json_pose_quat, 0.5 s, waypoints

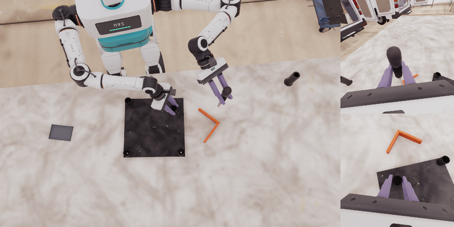R 530 175 53, 24 36 -90, 83 -55 0, 34. L 601 382 289, 75 34 -57, 41 -91 -1, 29. Base. Camera 903 79 1375, -26 5 -96, 22 98 -1
{"right": {"position": [0.530, 0.175, 0.053], "rotation": [0.105, -0.858, -0.462, -0.198], "gripper": 0.034}, "left": {"position": [0.601, 0.382, 0.289], "rotation": [0.099, -0.866, -0.182, -0.455], "gripper": 0.029}, "base": [0.000, 0.000, 0.000]}

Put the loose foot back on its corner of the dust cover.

{"right": {"position": [0.531, 0.174, 0.076], "rotation": [0.105, -0.858, -0.462, -0.199], "gripper": 0.027}, "left": {"position": [0.600, 0.382, 0.290], "gripper": 0.000}}
